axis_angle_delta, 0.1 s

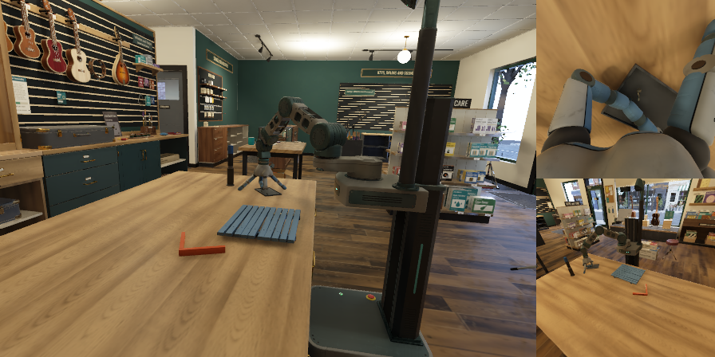R 537 -287 -11, 0 -2 -100, -38 93 -2, 0, tips 0 -7 126, 128 0 134, 0 7 126, -130 0 132. Base. Camera 289 1224 398, 14 -97 -21, -99 -15 4

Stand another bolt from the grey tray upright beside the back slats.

position: -0.1 0.1 -0.9; rotation: 0.99 0.15 -0.01 0.5; thumb: 0.0 0.1 -0.1; index: -0.6 0.0 0.6; middle: 0.0 -0.2 -0.2; ring: 0.6 0.0 0.6
base: 0.0 0.0 0.0
